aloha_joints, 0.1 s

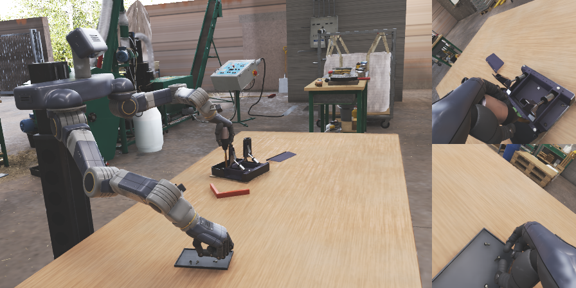R joints 39 65 -16 26 48 -72 -46, 638 -463 21, -5 19 -98, 98 21 -1, 5, tips 17 32 106, 18 62 108, 6 43 74, -10 40 66, -21 39 60. L joints 52 93 -88 102 58 -97 98, 510 285 159, -1 -1 -100, -64 -77 1, 30, tips 14 -23 124, 24 -68 126, 5 -68 126, -11 -43 56, -22 -42 51. Torso joints 486. Base. Camera 913 -1442 580, -24 94 -23, 97 23 -6
[0.900, 1.629, -1.531, 1.785, 1.013, -1.700, 1.713, 0.31, 0.014, -0.023, 0.124, 0.024, -0.068, 0.126, 0.005, -0.068, 0.126, -0.011, -0.043, 0.056, -0.022, -0.042, 0.051, 0.687, 1.138, -0.277, 0.454, 0.841, -1.249, -0.806, 0.06, 0.017, 0.032, 0.106, 0.018, 0.062, 0.108, 0.006, 0.043, 0.074, -0.010, 0.040, 0.066, -0.021, 0.039, 0.060, 0.486, 0.000, 0.000, 0.000]

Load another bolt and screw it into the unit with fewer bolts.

[0.889, 1.631, -1.535, 1.780, 1.013, -1.707, 1.714, 0.37, 0.014, -0.020, 0.124, 0.024, -0.072, 0.126, 0.005, -0.072, 0.126, -0.011, -0.043, 0.056, -0.021, -0.041, 0.051, 0.687, 1.116, -0.278, 0.479, 0.834, -1.239, -0.789, 0.06, 0.017, 0.032, 0.106, 0.018, 0.061, 0.108, 0.006, 0.044, 0.074, -0.010, 0.041, 0.066, -0.021, 0.039, 0.059, 0.486, 0.000, 0.000, 0.000]
